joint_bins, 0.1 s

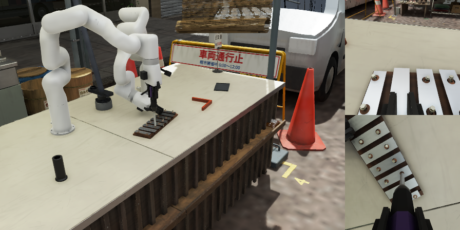R joints 32 5 4 115 -1 60 -38, 459 -48 204, 0 0 -100, 96 -28 0, 28. L joints 76 21 -6 148 -89 65 168, 359 92 41, 90 24 -37, 26 -96 0, 13. Camera 1492 -1143 757, -58 70 -41, 78 63 -3

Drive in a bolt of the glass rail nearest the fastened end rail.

128 128 128 128 128 128 128 0 128 128 128 128 128 128 128 37
